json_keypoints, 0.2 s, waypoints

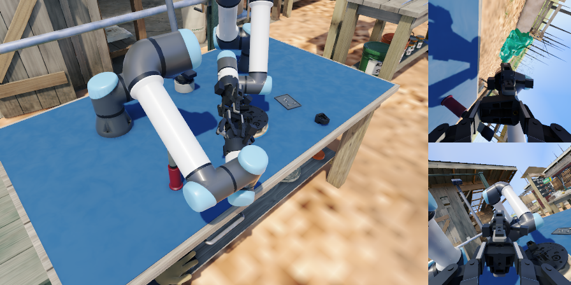R 544 -192 196, -74 62 25, 46 75 -48, 41. L 509 -174 193, 75 -62 -25, 48 24 84, 56. Camera 1108 -781 788, -57 50 -65, 66 75 0
{"right": {"points": [632.6, -266.9, 166.1, 529.4, -215.3, 211.1, 557.7, -169.4, 181.6]}, "left": {"points": [419.2, -99.5, 222.9, 527.0, -164.4, 224.5, 490.3, -182.7, 160.7]}}

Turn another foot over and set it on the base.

{"right": {"points": [632.5, -266.6, 166.3, 526.7, -219.2, 214.1, 560.2, -165.0, 179.2]}, "left": {"points": [419.4, -99.6, 223.0, 524.8, -165.8, 220.2, 492.7, -181.6, 164.6]}}
